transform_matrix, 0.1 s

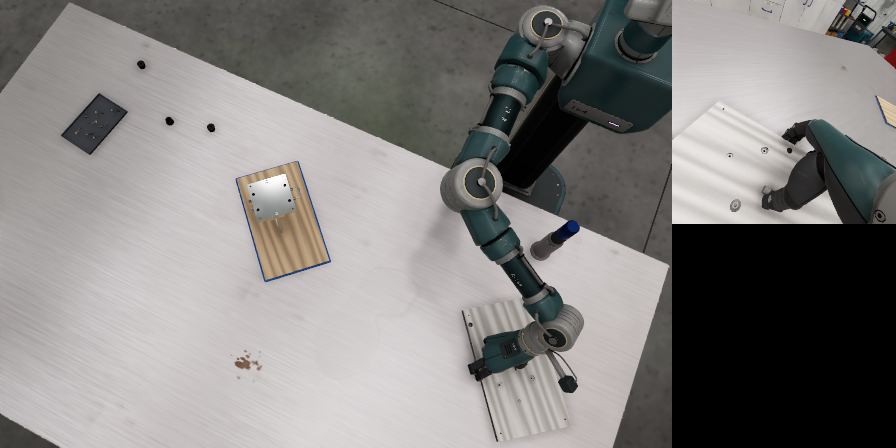R 645 72 23, 6 21 -98, 62 -77 -13, 82, tips 15 -1 125, 23 95 125, 6 96 125, -10 42 57, -22 41 51. Base. Camera 876 -228 1310, -28 -13 -95, -44 90 1
matrix: 0.782 0.620 0.060 0.645 0.598 -0.774 0.207 0.072 0.175 -0.126 -0.977 0.023; gripper: 0.082; thumb: 0.015 -0.001 0.125; index: 0.023 0.095 0.125; middle: 0.006 0.096 0.125; ring: -0.010 0.042 0.057; little: -0.022 0.041 0.051
base: 0.000 0.000 0.000

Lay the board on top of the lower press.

matrix: 0.782 0.621 0.058 0.644 0.599 -0.773 0.210 0.072 0.175 -0.129 -0.976 0.024; gripper: 0.067; thumb: 0.017 0.042 0.120; index: 0.023 0.072 0.125; middle: 0.006 0.073 0.123; ring: -0.010 0.043 0.056; little: -0.021 0.041 0.051
